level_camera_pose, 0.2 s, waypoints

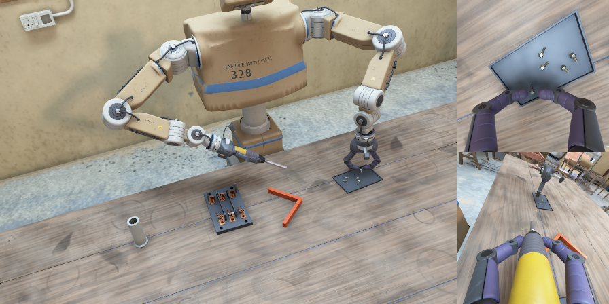R -7 908 1130, 87 49 -2, 15 -29 -94, 26, tips 0 -22 145, 0 21 146. L 372 1009 1130, 0 100 0, -99 0 10, 14, tips 0 16 130, 0 -15 130. Base. Camera 1025, -7 61 79, 99 12 0
R498727532587549498515471406026t500500500i500500500 L593752532500600500401500510014t500500500i500500500 B500500500

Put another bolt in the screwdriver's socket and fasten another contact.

R505735539593535486491486401011t500522491i500468484 L593754533500600501400500508014
